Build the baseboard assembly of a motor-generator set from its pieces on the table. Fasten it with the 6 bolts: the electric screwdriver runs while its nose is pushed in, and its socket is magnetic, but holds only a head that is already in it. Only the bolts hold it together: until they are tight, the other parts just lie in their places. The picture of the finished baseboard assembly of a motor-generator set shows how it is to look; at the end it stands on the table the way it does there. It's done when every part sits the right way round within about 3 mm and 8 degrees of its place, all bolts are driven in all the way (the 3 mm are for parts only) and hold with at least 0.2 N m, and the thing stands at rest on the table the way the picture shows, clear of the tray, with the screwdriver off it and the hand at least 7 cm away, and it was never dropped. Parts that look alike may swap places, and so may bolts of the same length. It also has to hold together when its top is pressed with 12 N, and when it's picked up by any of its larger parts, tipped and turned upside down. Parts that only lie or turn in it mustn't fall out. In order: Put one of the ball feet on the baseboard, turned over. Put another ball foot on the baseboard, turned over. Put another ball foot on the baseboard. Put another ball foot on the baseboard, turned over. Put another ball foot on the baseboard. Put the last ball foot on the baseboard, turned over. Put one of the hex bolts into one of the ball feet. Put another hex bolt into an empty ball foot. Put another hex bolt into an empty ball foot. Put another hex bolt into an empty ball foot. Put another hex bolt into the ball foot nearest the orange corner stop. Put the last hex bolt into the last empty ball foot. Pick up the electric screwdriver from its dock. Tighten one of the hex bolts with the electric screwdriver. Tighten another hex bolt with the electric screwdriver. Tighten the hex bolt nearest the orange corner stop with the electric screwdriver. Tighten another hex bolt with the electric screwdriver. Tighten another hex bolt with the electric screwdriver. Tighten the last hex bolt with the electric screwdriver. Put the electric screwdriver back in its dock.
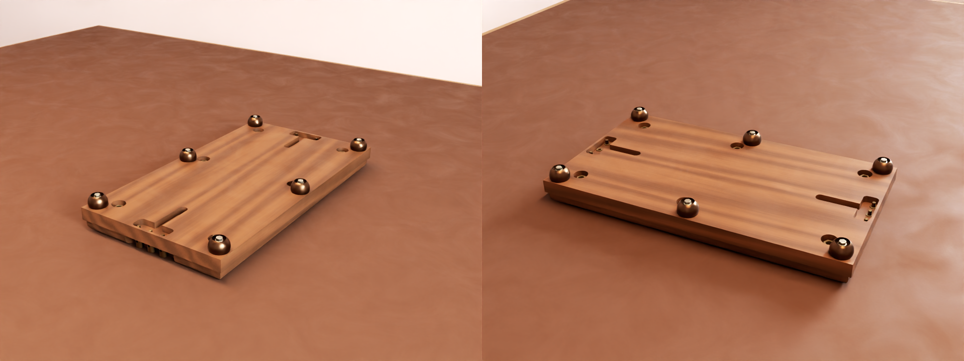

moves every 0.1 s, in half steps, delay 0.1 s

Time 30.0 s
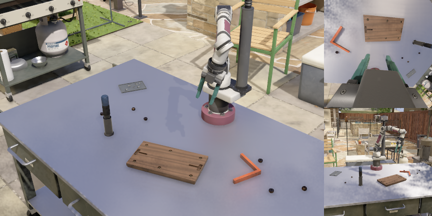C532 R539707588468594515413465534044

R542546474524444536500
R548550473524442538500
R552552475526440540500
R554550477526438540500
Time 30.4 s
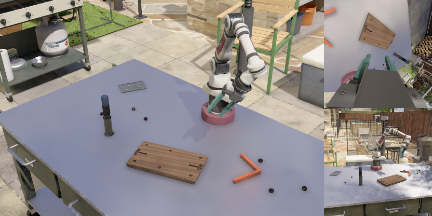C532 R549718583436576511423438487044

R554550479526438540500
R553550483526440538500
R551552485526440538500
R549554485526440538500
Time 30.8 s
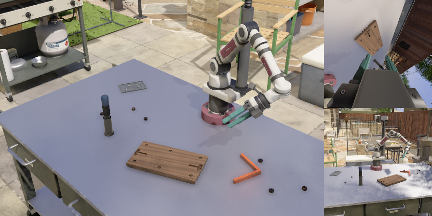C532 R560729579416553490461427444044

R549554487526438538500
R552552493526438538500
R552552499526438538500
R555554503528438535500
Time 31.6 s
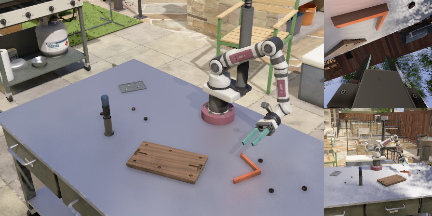C532 R584753578435523427564464432044

R554558515529444527500
R552562517531444525500
R544562520528450523500
R536560523524460518500
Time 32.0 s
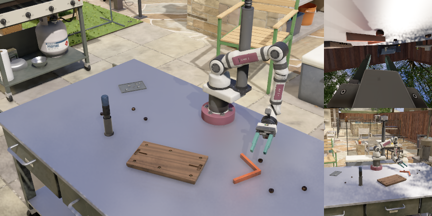C532 R595766582463530412591492460044

R524548518515472511500
R511530511509486505500
R503514506504494502500
hold
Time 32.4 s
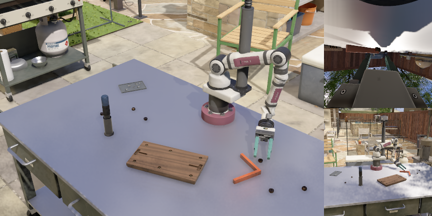C532 R599774585474535410596500472044

hold
hold
R500500500
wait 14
R498504500
R498508502
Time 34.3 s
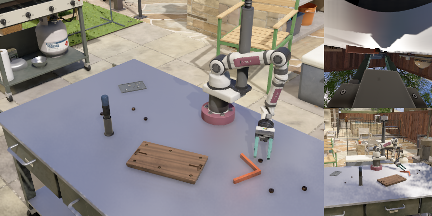C532 R599774585474535410596500472044

R498510502
R496510500
R498508500
R500508502
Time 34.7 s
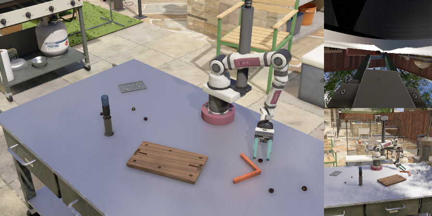C532 R598776585474535410596500472044

R500508502
R500508502
R500508500
R498506500
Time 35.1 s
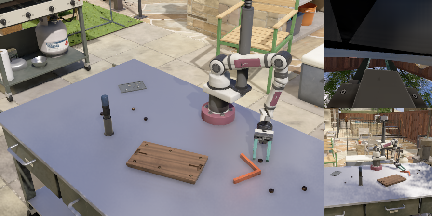C532 R598778586474535410596500472044

R498504502
R502504502
R502506500
R500506500
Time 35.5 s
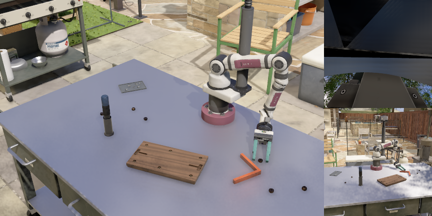C532 R598778586474535410596500472045

R500500500
hold
hold
hold
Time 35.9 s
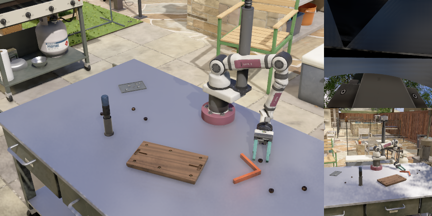C532 R598778586474535410596500472044

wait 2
R500500500500500500460
R500500500500500500460
R500500500500500500460
R500500500500500500462
hold
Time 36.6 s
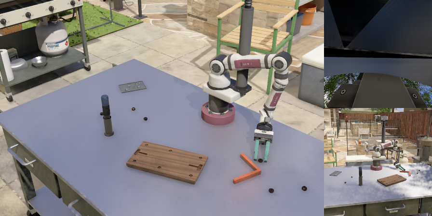C532 R598778586474535410596500472020

hold
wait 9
R500496500
R500488500
R500480500500502496500
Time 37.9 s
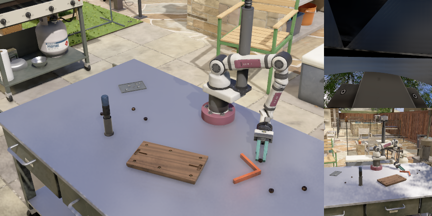C532 R598778586474535410596500472019

R500474498497506492500
R493470495490514485500
R485468493485524473500
R479470494480532462500
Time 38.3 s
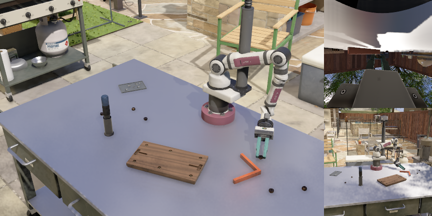C532 R597772585471534411593489465019

R477480494474536456500
R477486494469540453500
R475488492467542449500
R475490492465542447500
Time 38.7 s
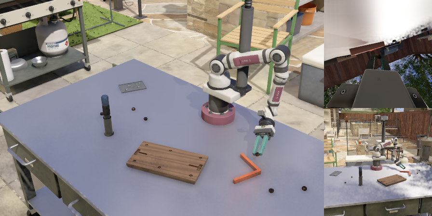C532 R592768584457529414570451448019

R475492492463542449500
R475494492461542452500
R477496494461540454500
R477496494461540454500
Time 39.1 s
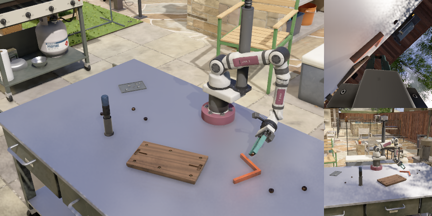C532 R587766582441524423528417452019

R477496494459540454500
R477496494457540456500
R479498494458540458500
R479498494458540460500
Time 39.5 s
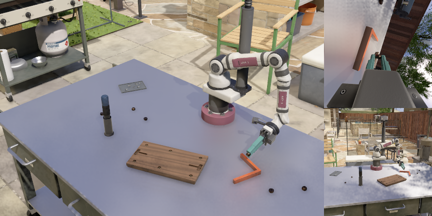C532 R582765581427525436486403479019

R480500496456542460500
R482502496452544461500
R479504494452544461500
R479504494452544464500
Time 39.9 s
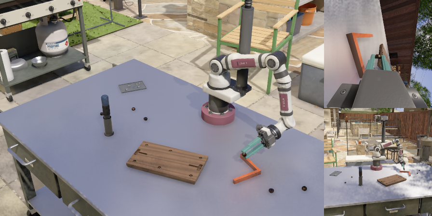C532 R577766580417529452457412522019

R481504494455544468500
R481506494453544470500
R479506494451546471500
R479508494451550471500
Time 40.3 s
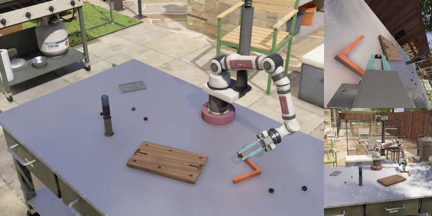C532 R573767579411535470454440566019

R479508494451552473500
R479508494451550477500
R479508494454546480500
R482514496462542484500
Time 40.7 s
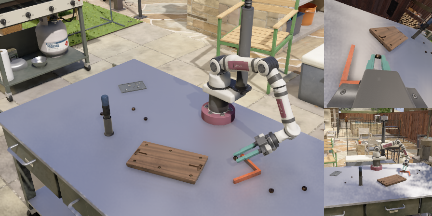C532 R568769577411545490478478595019

R487524495469534487500
R492530497477524492500
R496530498487514495500
R498524498
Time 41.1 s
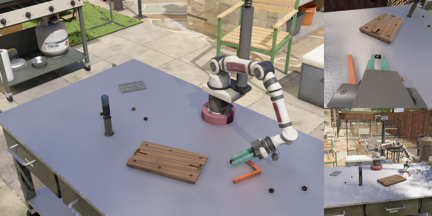C532 R566774577414551501501499600019

R500518498
R500512500
hold
hold
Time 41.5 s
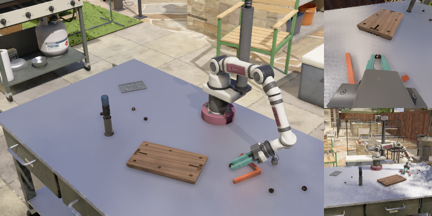C532 R565777576414552501501500600019

R500498500500502500500
hold
R500500500
hold
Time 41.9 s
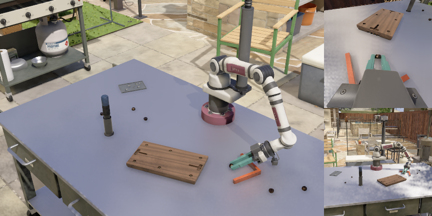C532 R565777576415552502502500600019

hold
R500504500
R500506500
R500508500
R500508500
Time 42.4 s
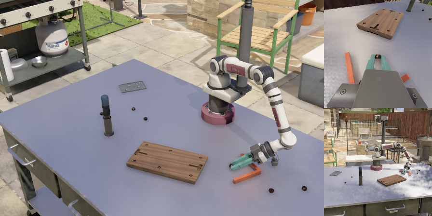C532 R565778576414552502502500600019

R500506500
R500500500
hold
hold
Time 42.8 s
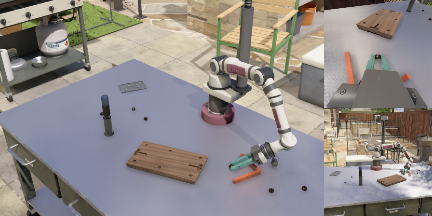C532 R565778576414552502502500600019

hold
hold
hold
R500500500500500500518
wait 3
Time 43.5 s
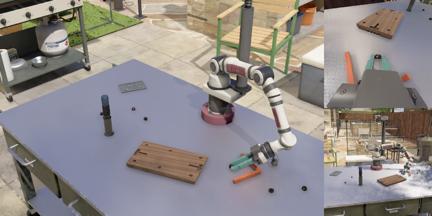C532 R565779576414552502502500600036

hold
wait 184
R500496500
R500490498500500498500
R502482500501502492500
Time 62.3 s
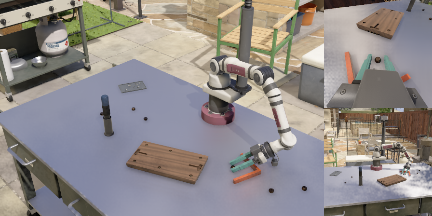C532 R565778576415552502502500600037

R502474502504504483508
R502470502505508469500
R502472504506512455500
R505478506504514443500
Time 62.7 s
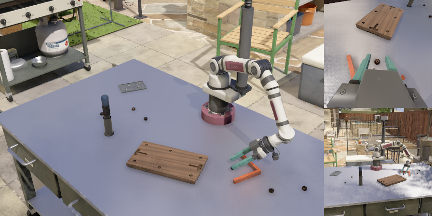C532 R566772577425566506506497600045

R507486505502516436500
R508494503496516434500
R510502501490518437500
R510512497484520443500
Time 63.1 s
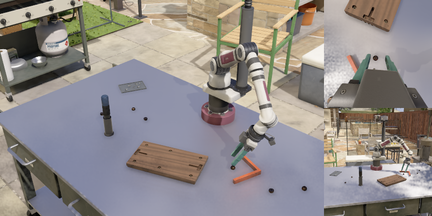C532 R567770578465593511514494599045

R505518493483520451500
R501520494485516465500
R500520496488512479500
R500516498493508489500
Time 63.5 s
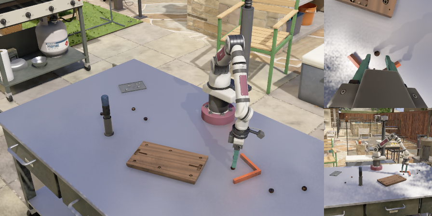C532 R568774577496600502526499597045

R500512500
R500508500500500498500
hold
hold
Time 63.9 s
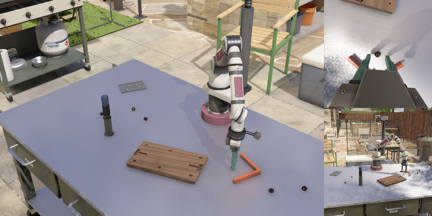C532 R568776577500600500528500596045

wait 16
R498502500
R496506498
R494510499
R496510498
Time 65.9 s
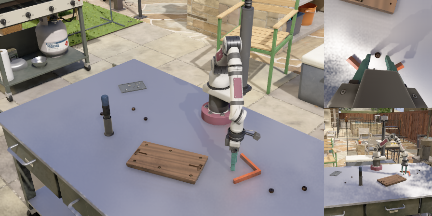C532 R568778576500600500528500596045

R498510498
R498510498
R498510500
R500508500
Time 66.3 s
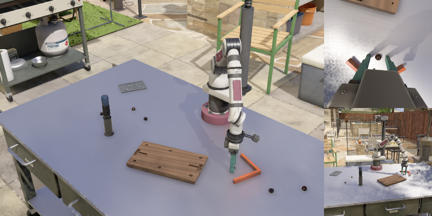C532 R567780576500600500528500596045

R500506500
R500506500
R500508500
R500500500
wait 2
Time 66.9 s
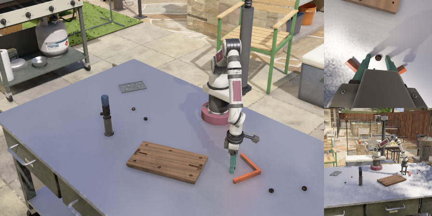C532 R567780576500600500528500596045

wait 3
R500500500500500500460
R500500500500500500460
R500500500500500500460
R500500500500500500460
R500500500500500500473
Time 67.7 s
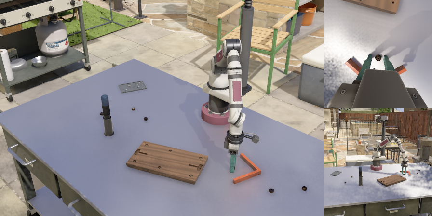C532 R567780576500600500528500596021

hold
hold
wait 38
R500494500
R500488500
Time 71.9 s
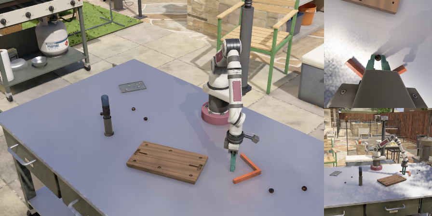C532 R567780576500600500528500596019

R492476503
R482466506498500500500
R465456515
R448450525
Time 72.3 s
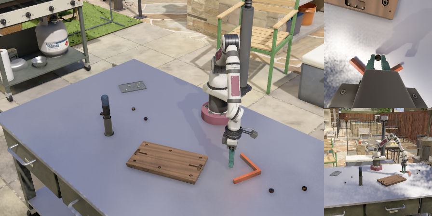C532 R563773578500600498528501596019

R431458533500498502500
R420474540
R421494538502500502500
R433512533504502502500
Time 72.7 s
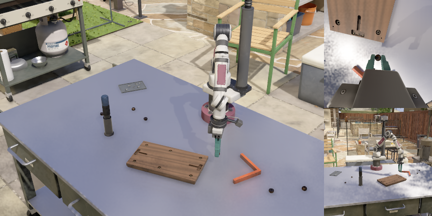C532 R547767585501600498527502596019

R448522525
R465524515
R482520506502500502500
R494514501
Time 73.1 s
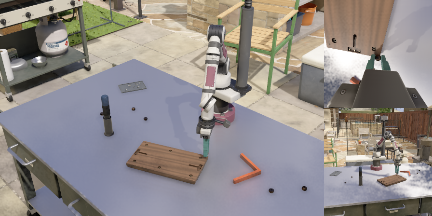C532 R539771589500600500528500596019

R498508500
hold
R500500500
hold
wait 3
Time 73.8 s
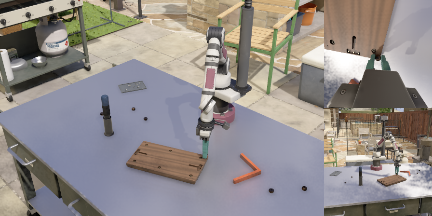C532 R539772589500600500528500596019

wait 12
R498502496
R495506494
R496506498
R498504500
hold
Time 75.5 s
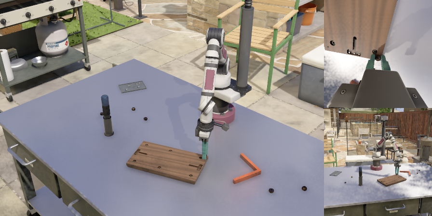C532 R538773588500600500528500596019

hold
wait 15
R500500500500500500515
R500500500500500500509
hold
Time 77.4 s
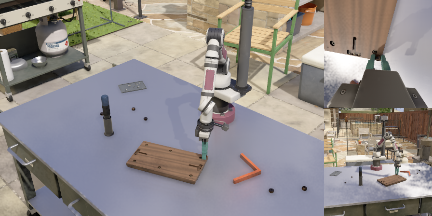C532 R538774588500600500528500596031

hold
hold
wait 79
R500496500
R502490500500498500517
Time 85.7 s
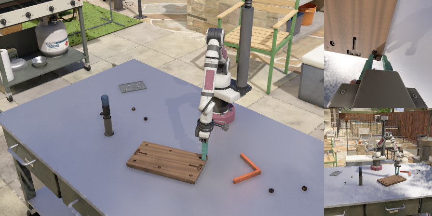C532 R538773588500600500528500596028

R506482497500490502500
R507474493500480504500
R513470487503464508500
R522470482503446510500
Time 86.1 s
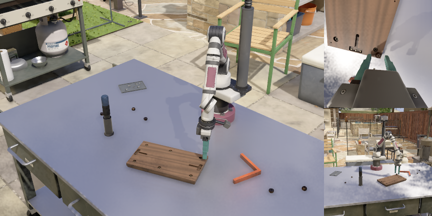C532 R540769587497600500517500599045

R530476479503436512500
R534480477506428516500
R534484475508424517500
R533486473508426517500
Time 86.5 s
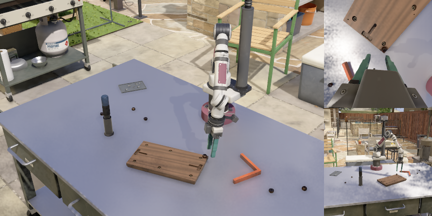C532 R546764583486599500467496594045

R534488475510426517500
R534488475510426519500
R534490475512426521500
R535492470512428521500
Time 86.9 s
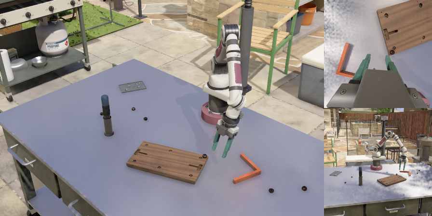C532 R554761577473596496423481561045

R533494469514428523500
R531494467514428525500
R533494469515430527500
R535496472517430528500
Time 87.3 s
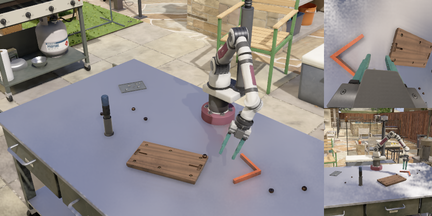C532 R561759570460591488408461510045

R535500472517432530500
R535502470519432530500
R535502468519434532500
R537502468520436536500
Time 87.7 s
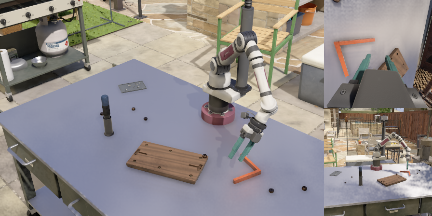C532 R568759564449583477428444459045

R539504468520436538500
R537508468520436540500
R537510468520438540500
R541512468520440542500
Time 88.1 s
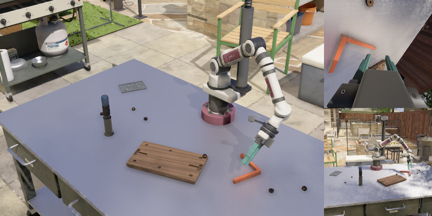C532 R577760557440571463475439425045

R543516468521442546500
R545518465521442548500
R547518463521444548500
R545522465519446550500
